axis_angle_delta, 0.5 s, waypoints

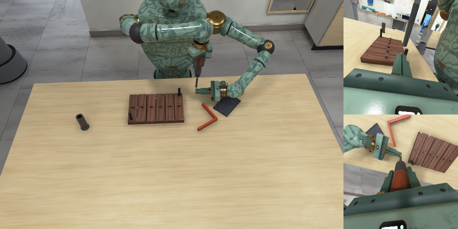R 440 121 298, 0 -1 -100, 50 -87 1, 34. L 442 129 102, -8 -99 -8, -100 8 0, 2. Base. Camera 1361 -21 1190, -58 0 -82, 2 100 -1

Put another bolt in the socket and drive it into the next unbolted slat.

right position: 0.0 0.0 0.1; gripper: 0.0
left position: 0.1 0.0 0.6; gripper: 0.5
base: 0.0 0.0 0.0
